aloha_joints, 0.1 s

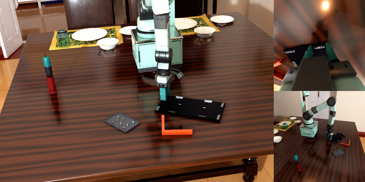R joints 2 53 3 133 26 -7 93, 322 -23 22, 1 -1 -100, -88 48 -1, 44. Camera 1885 -324 947, -87 9 -49, 14 99 -6
[0.030, 0.923, 0.061, 2.319, 0.456, -0.122, 1.625, 0.47]

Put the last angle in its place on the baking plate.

[0.029, 0.913, 0.058, 2.321, 0.456, -0.115, 1.623, 0.47]
